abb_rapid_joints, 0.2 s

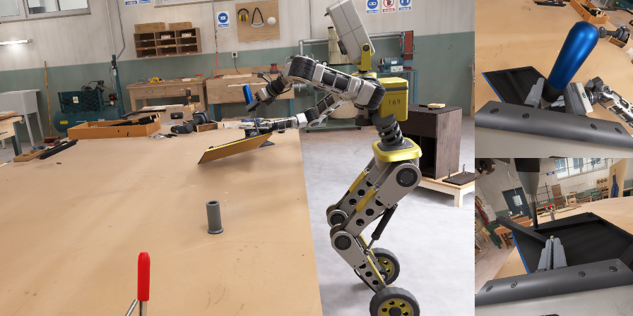R joints 46 30 -51 71 -37 57 -93, 532 -32 108, 10 99 2, 100 -10 1, 2. L joints 117 26 -106 112 -127 55 78, 525 -9 251, 76 -33 -55, -43 -90 -4, 38. Torso joints 307. Base. Camera 317 1846 521, 15 -95 -26, -99 -13 -8
T_ROB_R: MoveAbsJ [45.8,30.2,-50.7,70.7,-36.5,56.5,-93.0], vmax, fine, tool0;
T_ROB_R: g_MoveTo 2.4;
T_ROB_L: MoveAbsJ [116.7,26.1,-106.4,111.9,-126.7,55.3,78.5], vmax, fine, tool0;
T_ROB_L: g_MoveTo 38.1;
Set_torso [306.7];
Set_base [0.0,0.0,0.0];

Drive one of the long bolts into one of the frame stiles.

T_ROB_R: MoveAbsJ [45.8,29.9,-51.7,70.7,-37.4,56.4,-92.6], vmax, fine, tool0;
T_ROB_R: g_MoveTo 4.4;
T_ROB_L: MoveAbsJ [115.6,24.9,-104.7,112.1,-129.8,56.0,83.1], vmax, fine, tool0;
T_ROB_L: g_MoveTo 0.1;
Set_base [0.0,0.1,0.0];
